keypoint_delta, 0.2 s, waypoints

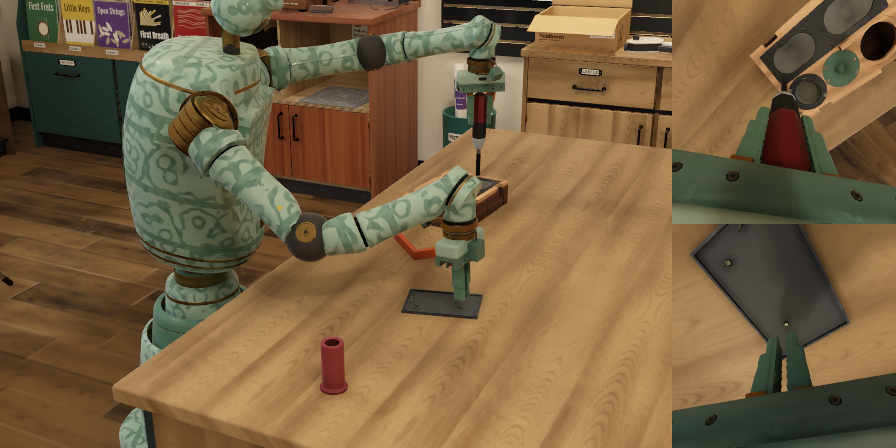R 216 813 1631, 5 100 -3, 58 0 82, 7. L 333 643 2245, 0 100 0, -100 0 -6, 31. Base. Camera 855, -1 38 93, 100 3 0

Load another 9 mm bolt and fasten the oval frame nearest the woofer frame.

R500501500498500496503500504 L500499500513499500486499499
